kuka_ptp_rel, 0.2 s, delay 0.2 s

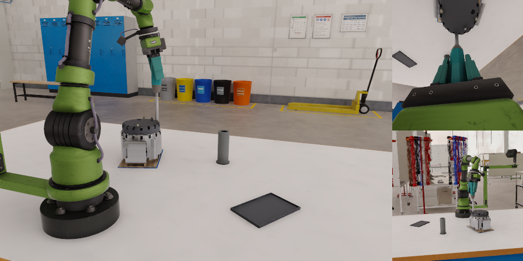R joints -6 11 0 85 -39 94 31, 423 5 297, 12 -17 -98, 78 63 -1, 36. Camera -504 -452 383, 91 31 -26, 33 -94 1

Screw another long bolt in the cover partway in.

PTP_REL {A1 -0.05, A2 0.10, A3 -0.03, A4 -0.87, A5 -0.38, A6 0.98, A7 -0.53}
GRIP(0.3)
